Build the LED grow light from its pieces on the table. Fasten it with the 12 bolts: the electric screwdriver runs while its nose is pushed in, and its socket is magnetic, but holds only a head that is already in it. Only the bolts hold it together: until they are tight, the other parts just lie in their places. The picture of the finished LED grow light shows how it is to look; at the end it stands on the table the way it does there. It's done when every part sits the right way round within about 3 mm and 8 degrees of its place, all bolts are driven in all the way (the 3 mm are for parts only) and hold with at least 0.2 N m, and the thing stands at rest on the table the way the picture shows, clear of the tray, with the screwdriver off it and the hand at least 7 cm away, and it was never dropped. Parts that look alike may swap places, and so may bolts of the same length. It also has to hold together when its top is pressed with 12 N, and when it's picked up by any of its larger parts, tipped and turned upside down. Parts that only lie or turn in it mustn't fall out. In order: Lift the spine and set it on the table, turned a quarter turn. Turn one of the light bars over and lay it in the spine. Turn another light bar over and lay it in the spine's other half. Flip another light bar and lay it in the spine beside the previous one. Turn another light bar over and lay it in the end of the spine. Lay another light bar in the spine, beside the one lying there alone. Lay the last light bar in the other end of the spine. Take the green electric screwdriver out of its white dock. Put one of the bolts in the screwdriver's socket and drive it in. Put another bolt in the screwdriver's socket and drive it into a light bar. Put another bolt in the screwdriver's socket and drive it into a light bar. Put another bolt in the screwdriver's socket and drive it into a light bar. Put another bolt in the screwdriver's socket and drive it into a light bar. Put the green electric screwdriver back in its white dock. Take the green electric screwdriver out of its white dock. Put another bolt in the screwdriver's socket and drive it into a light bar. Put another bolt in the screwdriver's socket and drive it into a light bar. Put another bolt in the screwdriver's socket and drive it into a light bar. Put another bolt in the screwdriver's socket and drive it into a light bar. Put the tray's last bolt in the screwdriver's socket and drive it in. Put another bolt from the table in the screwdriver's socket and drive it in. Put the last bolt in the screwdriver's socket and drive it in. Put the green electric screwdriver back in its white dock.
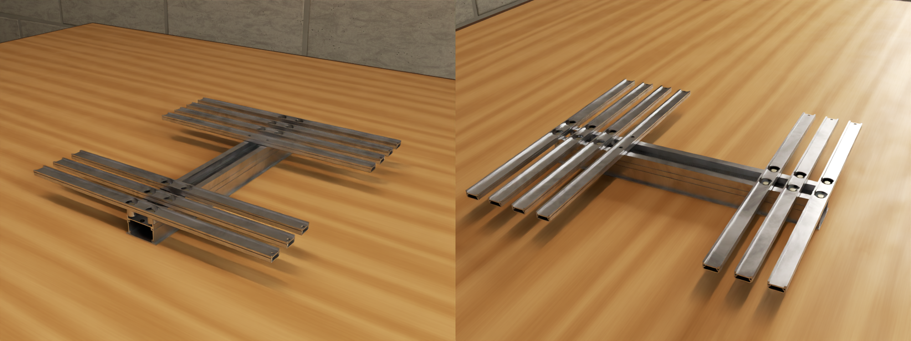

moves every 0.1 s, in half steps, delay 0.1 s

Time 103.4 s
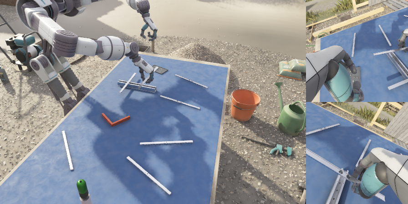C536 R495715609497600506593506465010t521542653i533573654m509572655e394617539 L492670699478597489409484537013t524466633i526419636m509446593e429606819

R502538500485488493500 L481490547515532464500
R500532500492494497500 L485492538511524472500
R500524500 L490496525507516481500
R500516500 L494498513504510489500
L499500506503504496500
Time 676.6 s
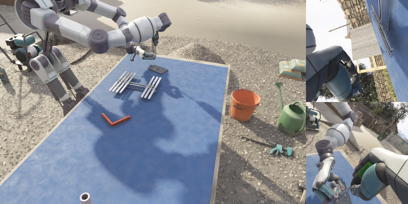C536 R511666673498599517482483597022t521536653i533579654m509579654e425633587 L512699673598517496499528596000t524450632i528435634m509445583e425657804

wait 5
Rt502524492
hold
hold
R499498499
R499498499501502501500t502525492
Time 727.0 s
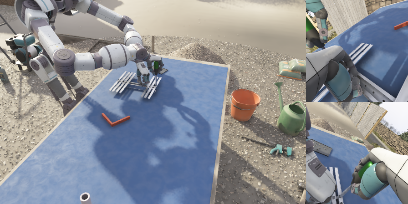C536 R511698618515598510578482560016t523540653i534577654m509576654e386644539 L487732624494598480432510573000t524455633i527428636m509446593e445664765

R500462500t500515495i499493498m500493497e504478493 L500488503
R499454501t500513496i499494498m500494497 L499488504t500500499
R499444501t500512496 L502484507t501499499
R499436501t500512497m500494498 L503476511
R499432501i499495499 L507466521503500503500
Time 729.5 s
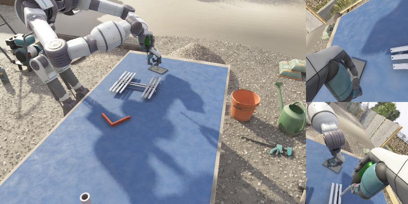C536 R496657622512598514559482578017t524539653i533577655m509577654e383628532 L507720685485599503409487461000t524456634i527428636m509446593e448646779

L509520542505438483500e498524482
L511530541505440483500
L511540541505440483500
L509546534505446486500
L508544530505454489500e498532473
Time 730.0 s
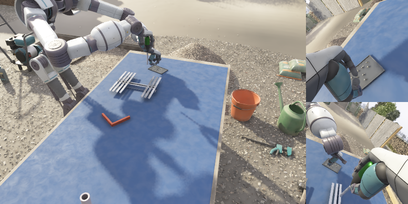C536 R496658622512598514559482578017t524539653i533577655m509577654e383628532 L510728696497600502439500421000t524456634i527428636m509446593e446654775

L506534520504466490500
L503522514503478494500
L500512506501488496500
L500504503
hold
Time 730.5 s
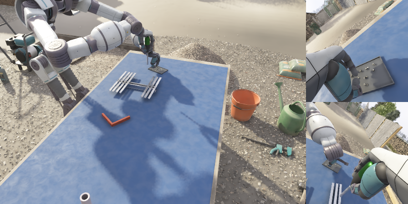C536 R496657622512598514559482578017t524539653i533577655m509577654e383628532 L511733699502600503455503411000t524456634i527428636m509446593e446657772

hold
hold
hold
hold
hold
hold
hold
hold
hold
hold
Rt501511497
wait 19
Rt502511497m500496499
hold
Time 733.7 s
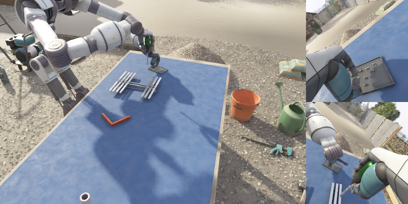C536 R496658622512598514559482578017t525539653i533577655m509577655e383628532 L511733699502600503455504411000t524456634i527428636m509446593e446657772

Rt501511497
hold
hold
Rt501510497
hold
Rt500510497i500495498
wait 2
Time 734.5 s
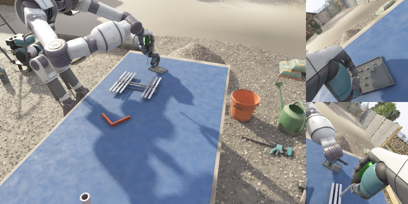C536 R496657622512598514559482578017t525539653i534577654m509577655e383628532 L511733699502600503455504411000t524456634i527428636m509446593e446657772

Rt501511497i499495499
Rt501512497m499495498
Ri498494499
hold
Ri499494498m500496498
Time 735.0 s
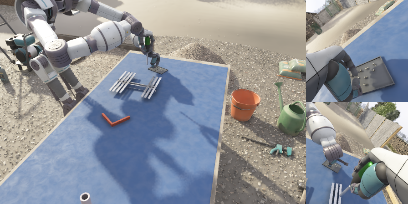C536 R496658622512598514559482578017t525540653i533578655m508577655e383628532 L511733699502600503455504411000t524456634i527428636m509446593e446657772

Rt500510497
Rt500509497i499495498
Rt500513496i499493498m500495498
Rt502522492i498489496m500491496
Rt502528490i498486496m500488495
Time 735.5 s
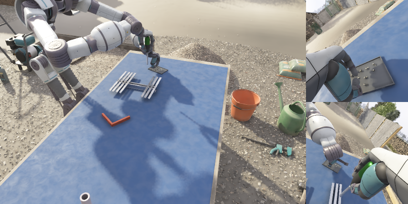C536 R496657622512598514559482578016t525540653i534577654m509577654e383628532 L511733699502600503455504411000t524456634i527428636m509446593e446657772

hold
Rt502528489i498486495m499487495
Rt502527490m499488495
Rt502525491i498487496
Ri498488496m500489496
Rt501524491m500490496
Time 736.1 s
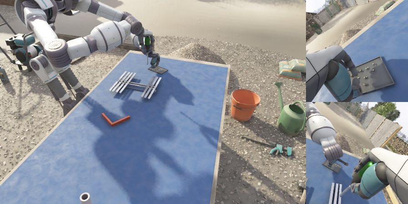C536 R496658622512598514559482578016t525540653i534577654m509576654e383628532 L511733699502600503455504411000t524456634i527428636m509446593e446657772

Rt501523492i498489496
Rt501522492m499490496
Ri498489497m499491496
hold
hold
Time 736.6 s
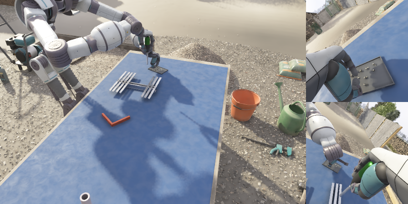C536 R496658622512598514559482578016t525540653i534577655m508576655e383628532 L511733699502600503455504411000t524456634i527428636m509446593e446657772

hold
hold
Rt501521493
hold
hold
Ri498490496
Rt501520493
Rm500492497
Rt501522492i498489496m500491496
Rt501524491i498488496m500490496
Rt501525491i498487496
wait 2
Rt501524491
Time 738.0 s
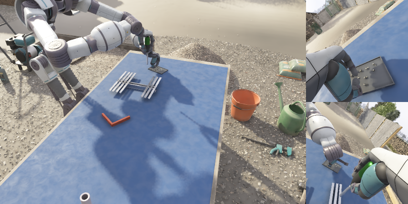C536 R496658622512598514559482578016t525540653i534577654m508576655e383628532 L511733699502600503455504411000t524456634i527428636m509446593e446657772

Ri498488496
hold
Rt501523492
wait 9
Rt500522492
hold
hold
hold
Rt501523492
hold
hold
hold
hold
hold
hold
hold
hold
Rt500522492
hold
hold
hold
hold
Rt500523492
hold
hold
L501500499
L504502499
L507504496
